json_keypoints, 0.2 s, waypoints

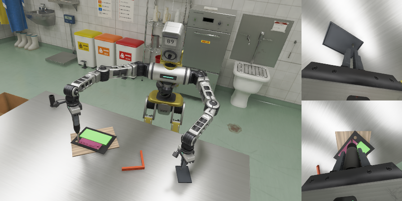R 551 -489 192, 0 0 -100, -72 -69 0, 38. L 585 182 41, -1 2 -100, -86 -51 0, 9. Base. Camera 1436 53 986, -84 -10 -53, -17 98 9
{"right": {"points": [550.6, -488.7, 311.7, 571.7, -468.8, 191.7, 529.9, -508.6, 191.7]}, "left": {"points": [586.3, 179.2, 160.9, 572.3, 174.2, 40.9, 597.3, 189.1, 40.9]}, "base": [0.0, 0.0, 0.000]}

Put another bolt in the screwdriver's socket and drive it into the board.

{"right": {"points": [551.2, -489.6, 308.1, 568.4, -472.9, 188.2, 533.9, -505.8, 188.1]}, "left": {"points": [586.2, 179.3, 160.9, 572.0, 174.1, 40.9, 597.3, 189.3, 40.9]}, "base": [0.0, -0.1, 0.000]}
